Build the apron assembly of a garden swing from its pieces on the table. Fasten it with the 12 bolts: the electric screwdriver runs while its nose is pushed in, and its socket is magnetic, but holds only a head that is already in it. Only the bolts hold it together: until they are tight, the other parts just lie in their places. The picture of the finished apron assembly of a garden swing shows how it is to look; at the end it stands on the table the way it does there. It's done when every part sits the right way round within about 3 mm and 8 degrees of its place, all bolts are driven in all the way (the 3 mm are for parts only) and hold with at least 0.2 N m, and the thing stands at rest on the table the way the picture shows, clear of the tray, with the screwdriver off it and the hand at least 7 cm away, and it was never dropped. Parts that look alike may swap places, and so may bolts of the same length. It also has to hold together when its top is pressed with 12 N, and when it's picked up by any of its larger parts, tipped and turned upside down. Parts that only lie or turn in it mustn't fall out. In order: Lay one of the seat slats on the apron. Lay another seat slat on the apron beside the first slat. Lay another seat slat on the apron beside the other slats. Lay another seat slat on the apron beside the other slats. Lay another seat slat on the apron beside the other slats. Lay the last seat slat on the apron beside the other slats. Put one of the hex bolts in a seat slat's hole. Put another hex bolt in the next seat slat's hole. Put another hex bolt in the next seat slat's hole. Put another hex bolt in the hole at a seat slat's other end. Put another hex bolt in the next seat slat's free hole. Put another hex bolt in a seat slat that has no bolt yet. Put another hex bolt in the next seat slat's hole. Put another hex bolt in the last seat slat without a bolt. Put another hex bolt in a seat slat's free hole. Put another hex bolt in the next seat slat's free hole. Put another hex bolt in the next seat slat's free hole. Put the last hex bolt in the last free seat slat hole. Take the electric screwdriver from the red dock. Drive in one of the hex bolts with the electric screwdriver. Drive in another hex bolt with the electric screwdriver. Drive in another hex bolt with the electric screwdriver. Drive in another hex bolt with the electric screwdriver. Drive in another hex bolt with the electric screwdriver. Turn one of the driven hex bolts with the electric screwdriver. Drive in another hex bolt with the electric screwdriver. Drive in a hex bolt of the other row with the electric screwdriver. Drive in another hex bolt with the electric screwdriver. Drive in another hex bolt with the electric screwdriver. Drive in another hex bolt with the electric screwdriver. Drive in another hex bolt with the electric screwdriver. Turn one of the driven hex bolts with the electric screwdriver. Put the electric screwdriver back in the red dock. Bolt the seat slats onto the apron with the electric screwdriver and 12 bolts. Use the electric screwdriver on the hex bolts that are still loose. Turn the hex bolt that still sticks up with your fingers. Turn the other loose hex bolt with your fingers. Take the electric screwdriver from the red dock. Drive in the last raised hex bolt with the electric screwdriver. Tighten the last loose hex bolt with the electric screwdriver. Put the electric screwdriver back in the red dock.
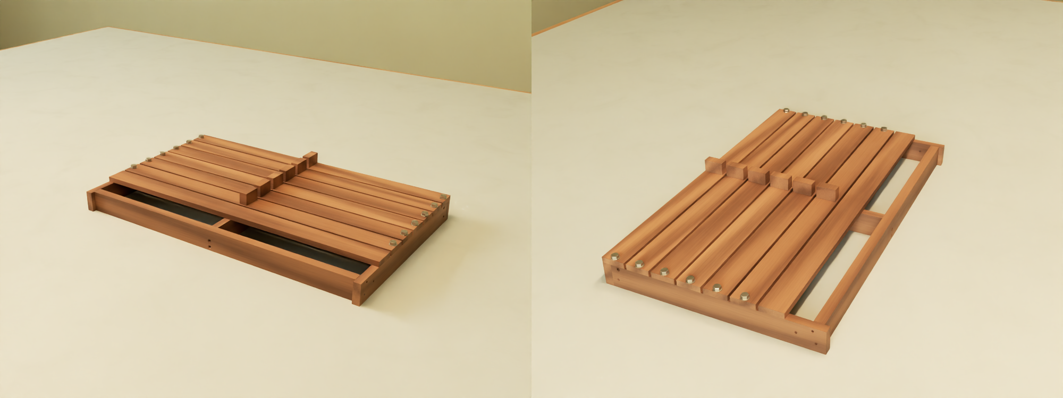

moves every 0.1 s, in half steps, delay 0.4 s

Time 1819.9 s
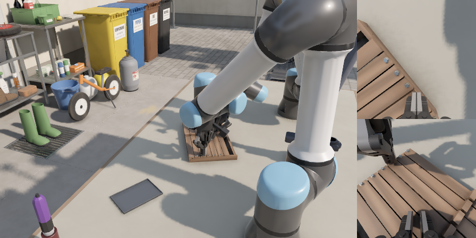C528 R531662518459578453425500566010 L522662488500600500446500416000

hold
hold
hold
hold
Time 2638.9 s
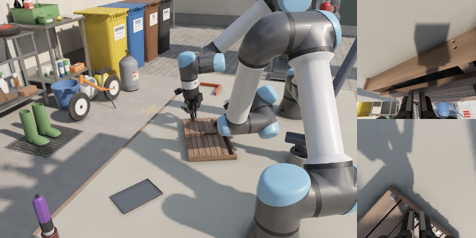C528 R516662564512599512566483573006 L541662546441567545440501420008

hold
hold
hold
hold
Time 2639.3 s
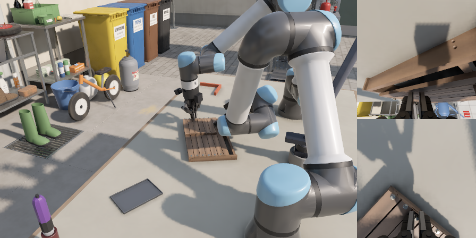C528 R516662564512599512566483573006 L541662546441567545440501420008

hold
hold
hold
hold
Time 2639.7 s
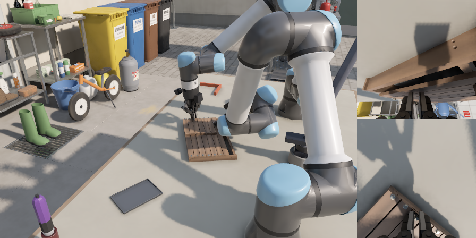C528 R516662564512599512566483573006 L541662546441567545440501420008

R505506504
R504506503
R502504499
R499504498
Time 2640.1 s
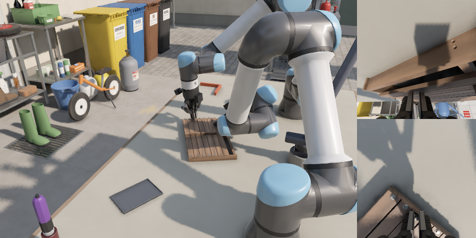C528 R516662564512599512566483573006 L541662546441567545440501420008

hold
hold
hold
hold
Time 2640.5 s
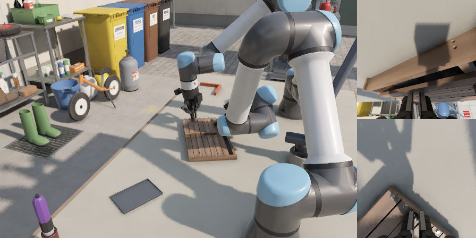C528 R515662564514598513566481573006 L541662546441567545440501420008

hold
hold
hold
hold
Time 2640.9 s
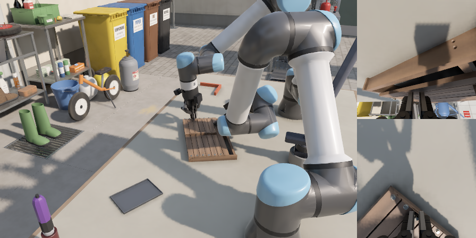C528 R515662564514598513566481573006 L541662546441567545440501420008

hold
hold
hold
hold
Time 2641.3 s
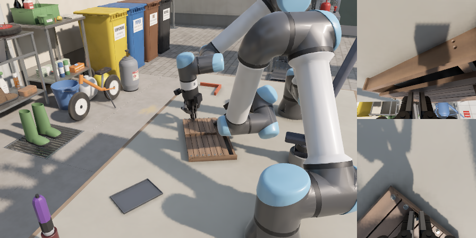C528 R515662564514598513566481573006 L541662546441567545440501420008

R500500500
hold
R500498500
hold
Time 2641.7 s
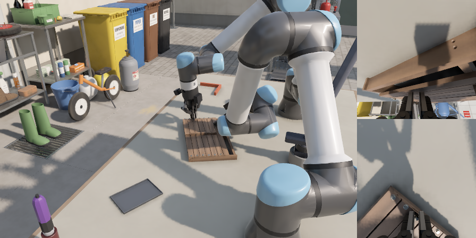C528 R515662564514598513566481573006 L541662546441567545440501420008

hold
hold
hold
hold
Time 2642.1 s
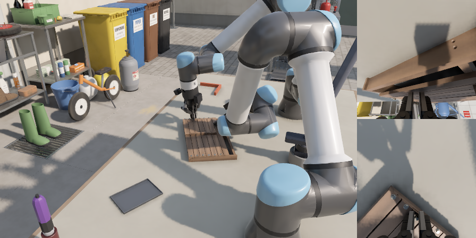C528 R515662564514598513566481573006 L541662546441567545440501420008

hold
hold
hold
hold
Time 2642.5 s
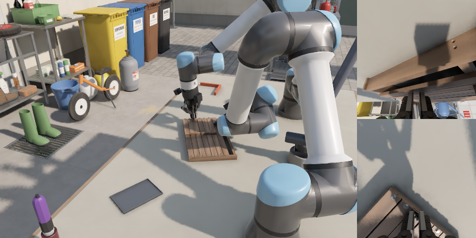C528 R515662564514598513566481573006 L541662546441567545440501420008

hold
hold
hold
L497542495
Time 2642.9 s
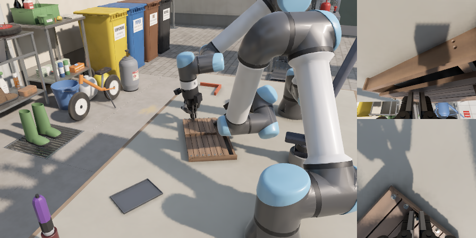C528 R515662564514598513566481573006 L541662546441567545440501420008

L498538496
L499534498
hold
L501534497
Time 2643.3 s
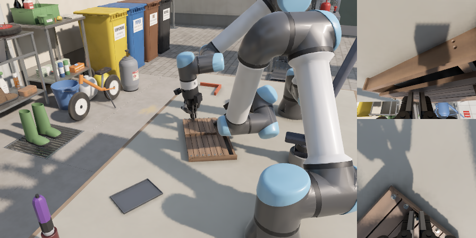C528 R515662564514598513566481573006 L541662546441567545440501420008

L501532497
hold
hold
hold
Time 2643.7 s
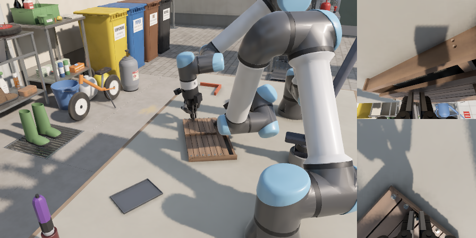C528 R515662564514598513566481573006 L541662546441568544440501420008

hold
hold
hold
hold
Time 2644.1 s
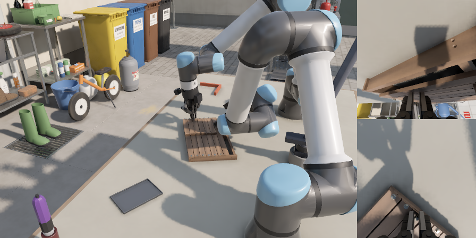C528 R515662564514598513566481573006 L541662546441568544440501420008

hold
hold
hold
hold
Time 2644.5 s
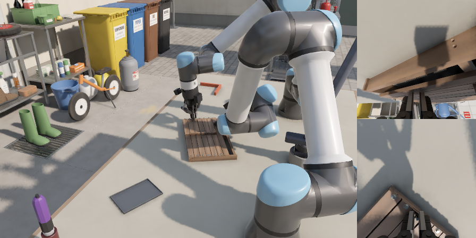C528 R515662564514598513566481573006 L541662546441568544440501420008

hold
hold
R500500500499488498500
R500500500496474497500
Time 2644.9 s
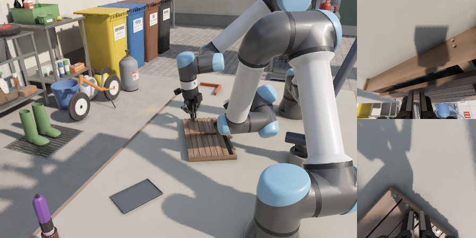C528 R515662564514598513566481573006 L541662546441568544440501420008

R500500500494466497500
R500500500494464497500
R500500500495464496500
R500500500495464496500
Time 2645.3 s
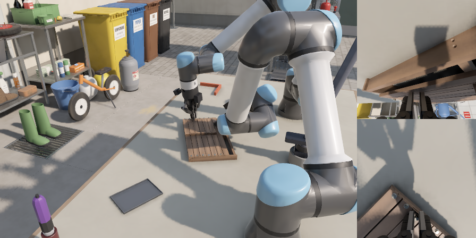C528 R515662564513598513559482579006 L541662546441568544440501420008

R500500500495464496500
R500500500494466497500
R500502500494466497500
R500502500496464497500
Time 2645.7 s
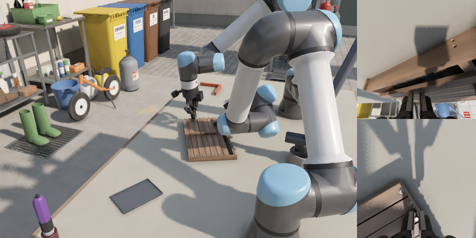C528 R515662564513598512534484593006 L541662546441568544440501420008

R502500499496464497500
R502500499495464496500
R500500500494466497500
R500502500494466497500
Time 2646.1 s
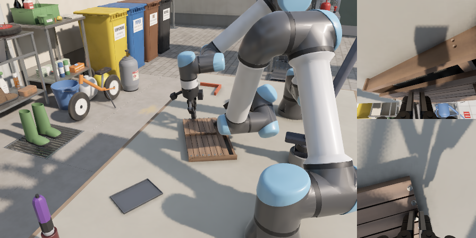C528 R515662564512599511508488599006 L541662546441568544440501420008

R500500500496464497500
R500500500496464497500
R500500500496466497500
R500502500495466496500
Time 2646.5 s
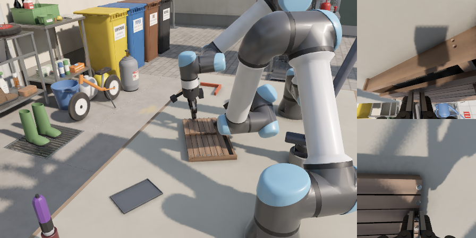C528 R515662564511599510481492598006 L541662546441568544440501420008

R500500500495464496500
R500500500495464498500
R500500500495466498500
R502500499496466497500
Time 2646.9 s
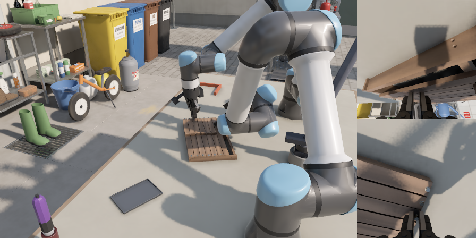C528 R515662564511599510455496589006 L541662546441568544440501420008

R500500500496464497500
R500500500495464498500
R500500500495466498500
R500500500496466497500
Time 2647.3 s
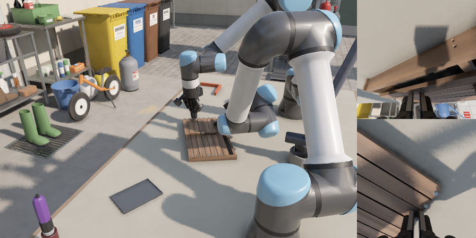C528 R516662564510599509433500574006 L541662546441568544440501420008

R500500500496464497500
R500500500496464497500
R500500500496464497500
R500502500496466497500
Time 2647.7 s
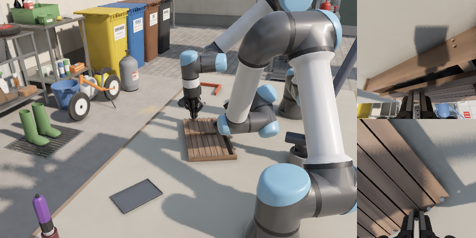C528 R516662564509599509415503553006 L541662546441568544440501420008

R500502500496466497500
R500500500495464498500
R500500500496464500500
R500500500497464499500
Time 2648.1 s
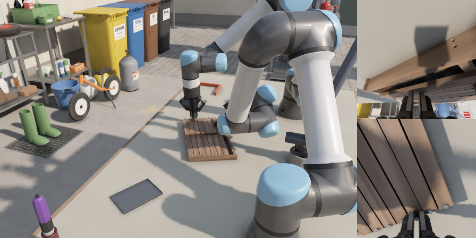C528 R516662564509599508404506528006 L541662546441568544440501420008

R502500499496464497500
R500500500496464497500
R500502500497464499500
R500502500497464499500
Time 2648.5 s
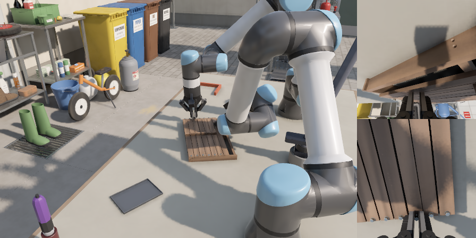C528 R516662564507599507400507501006 L541662546441568544440501420008

R500500500496466497500
R500500500496466497500
R500500500497464499500
R500500500497464499500
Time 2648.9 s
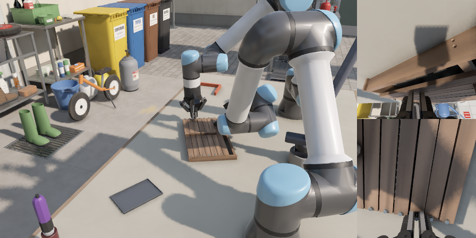C528 R516662564507600507404508474006 L541662546441568544440501420008

R500500500497464499500
R500500500497464499500
R500500500497464499500
R500502500496466497500
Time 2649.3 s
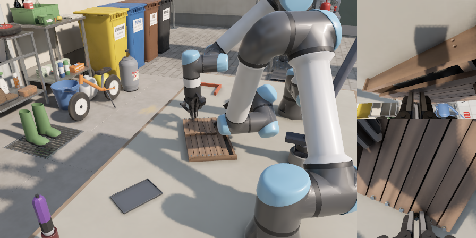C528 R516662564506600506414508449006 L541662546441568544440501420008

R500502500497478499500
hold
hold
R500500500500500500500
